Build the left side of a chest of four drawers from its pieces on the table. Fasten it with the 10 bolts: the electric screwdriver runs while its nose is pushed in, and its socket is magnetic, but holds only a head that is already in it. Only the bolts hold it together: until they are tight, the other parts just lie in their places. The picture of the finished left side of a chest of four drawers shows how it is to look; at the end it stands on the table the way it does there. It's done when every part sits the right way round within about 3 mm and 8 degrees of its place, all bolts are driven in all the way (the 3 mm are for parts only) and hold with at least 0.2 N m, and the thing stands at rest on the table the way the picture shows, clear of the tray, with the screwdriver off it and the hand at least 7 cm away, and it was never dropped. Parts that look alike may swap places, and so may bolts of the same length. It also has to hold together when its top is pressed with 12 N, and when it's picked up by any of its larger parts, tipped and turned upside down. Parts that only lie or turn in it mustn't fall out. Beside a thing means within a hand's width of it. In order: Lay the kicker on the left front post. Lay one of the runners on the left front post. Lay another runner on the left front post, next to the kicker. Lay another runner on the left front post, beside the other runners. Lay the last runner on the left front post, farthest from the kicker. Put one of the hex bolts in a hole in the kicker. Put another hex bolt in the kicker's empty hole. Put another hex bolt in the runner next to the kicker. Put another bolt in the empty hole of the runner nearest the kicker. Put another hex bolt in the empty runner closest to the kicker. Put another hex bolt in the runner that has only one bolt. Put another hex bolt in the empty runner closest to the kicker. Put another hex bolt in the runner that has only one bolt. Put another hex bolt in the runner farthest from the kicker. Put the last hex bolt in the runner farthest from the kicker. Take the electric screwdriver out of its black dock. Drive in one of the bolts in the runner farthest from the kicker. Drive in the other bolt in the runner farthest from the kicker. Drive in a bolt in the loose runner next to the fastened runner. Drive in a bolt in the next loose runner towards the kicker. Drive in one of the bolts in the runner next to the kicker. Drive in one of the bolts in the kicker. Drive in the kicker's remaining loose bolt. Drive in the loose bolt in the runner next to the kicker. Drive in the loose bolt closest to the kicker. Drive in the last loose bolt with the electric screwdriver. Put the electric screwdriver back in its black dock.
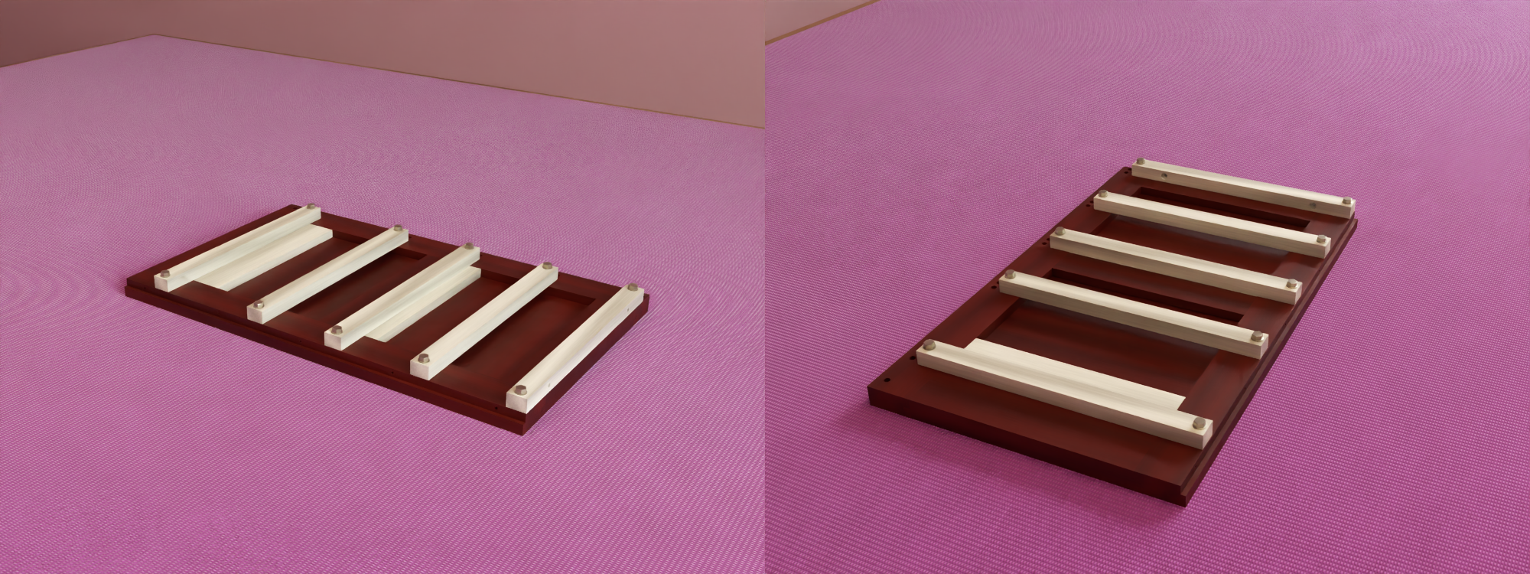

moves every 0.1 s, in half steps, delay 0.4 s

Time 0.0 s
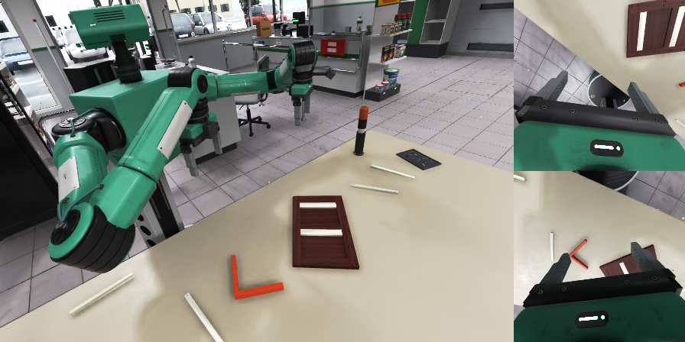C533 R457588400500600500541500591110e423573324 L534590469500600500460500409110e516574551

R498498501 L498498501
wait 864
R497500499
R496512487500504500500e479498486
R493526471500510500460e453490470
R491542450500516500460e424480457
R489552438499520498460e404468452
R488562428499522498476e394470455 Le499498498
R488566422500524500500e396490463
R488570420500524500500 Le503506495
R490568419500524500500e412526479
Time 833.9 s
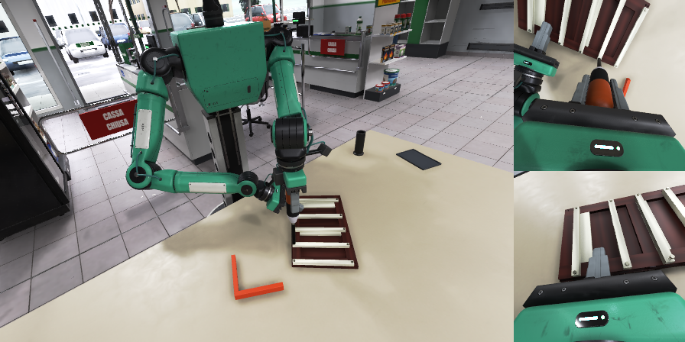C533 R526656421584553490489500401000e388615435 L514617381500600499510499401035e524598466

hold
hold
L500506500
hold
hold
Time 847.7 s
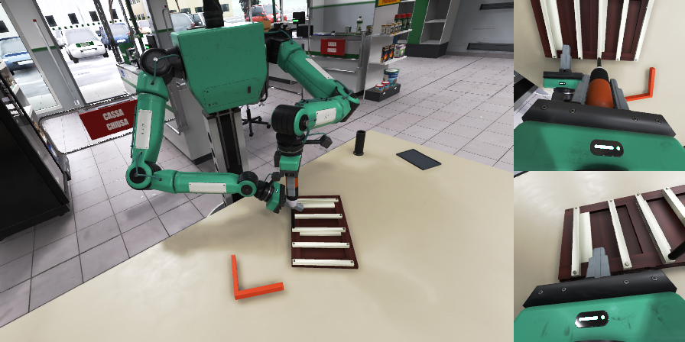C533 R526656421584553490489500401000e388615435 L515615396500600499476499403035e568581470

hold
hold
hold
L500508500
hold
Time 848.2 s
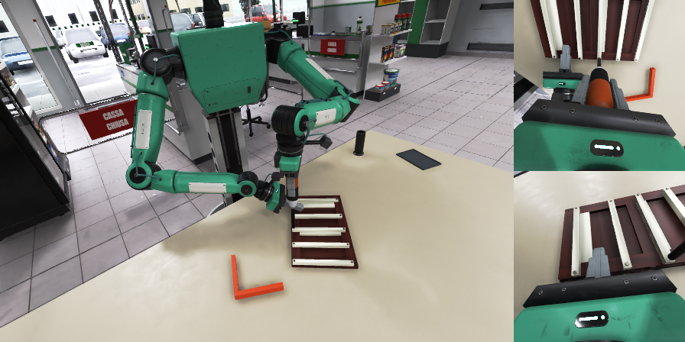C533 R526656421584553490489500401000e388615435 L515616396500600499476499403035e568581470

hold
hold
hold
L500508500
hold
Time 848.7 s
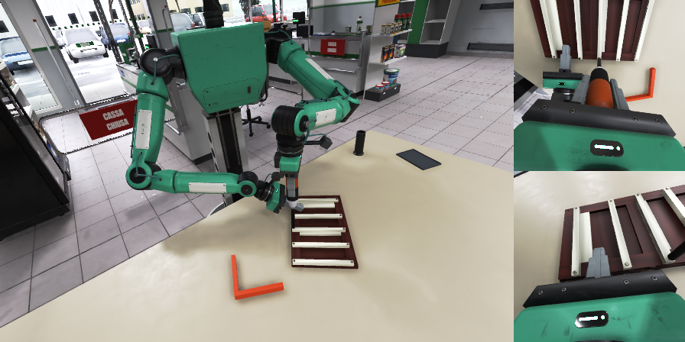C533 R526656421584553490489500401000e388615435 L515616396500600499476499403035e568581470

hold
hold
hold
hold
hold
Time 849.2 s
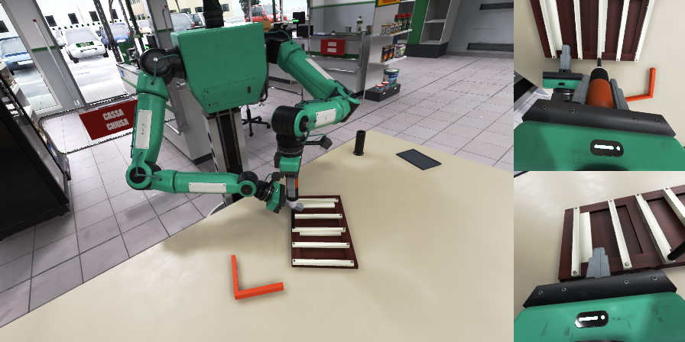C533 R526656421584553490489500401000e388615435 L515616396500600499476499403035e568581470

hold
Le438580517
hold
hold
L500506500
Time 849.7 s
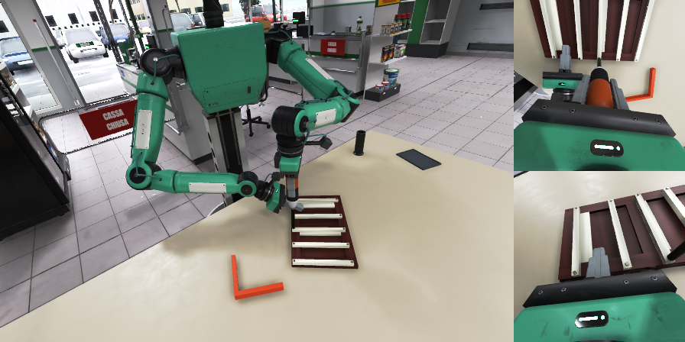C533 R526656421584553490489500401000e388615435 L515616396500600499476499403035e568581470

hold
hold
L500508500
hold
hold
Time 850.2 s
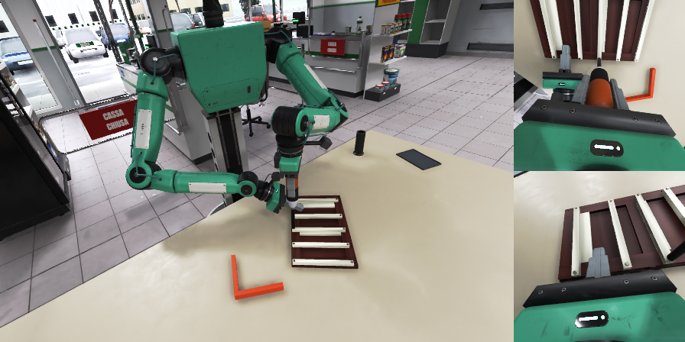C533 R526656421584553490489500401000e388615435 L515616396500600499476499403035e560591472

hold
hold
L500508500
hold
hold
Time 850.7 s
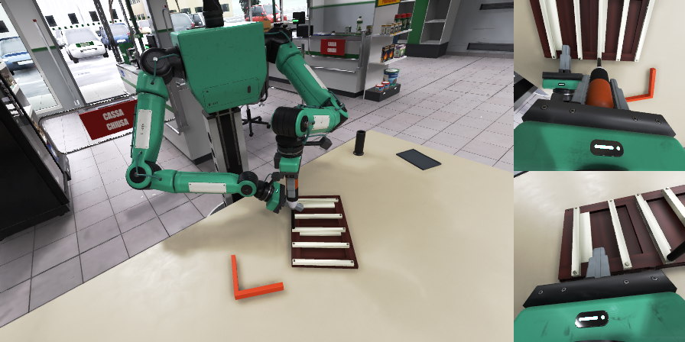C533 R526656421584553490489500401000e388615435 L515616396500600499476499403035e560591472

hold
hold
L500508500
hold
hold
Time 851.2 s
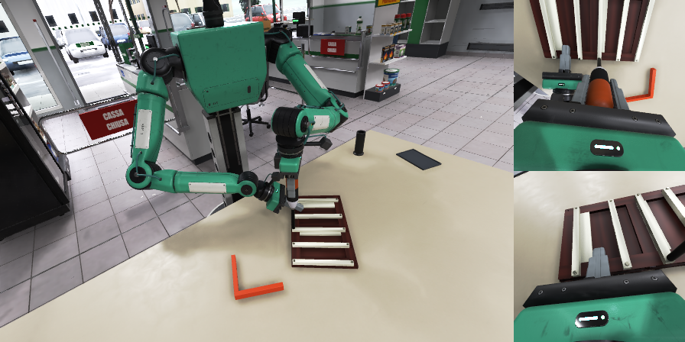C533 R526656421584553490489500401000e388615435 L515616396500600499476499403035e560591472

hold
L500508500
hold
hold
L500508500
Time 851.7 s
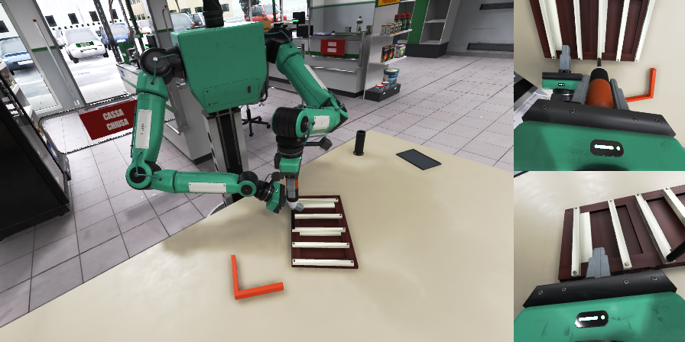C533 R526656421584553490489500401000e388615435 L515617396500600499476499403035e560591472

hold
hold
hold
L498508501
hold
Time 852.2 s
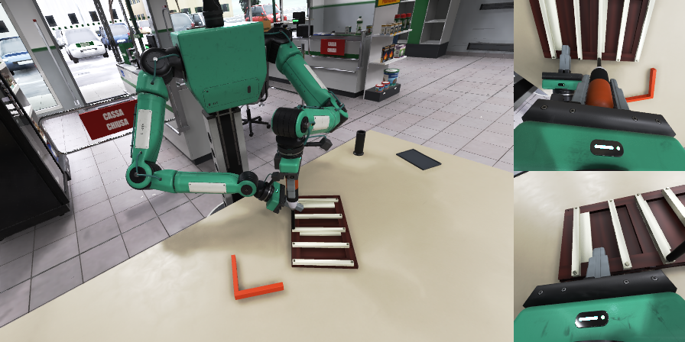C533 R526656421584553490489500401000e388615435 L515617396500600499476499403035e560591472

L500508500
hold
L500508500
hold
hold
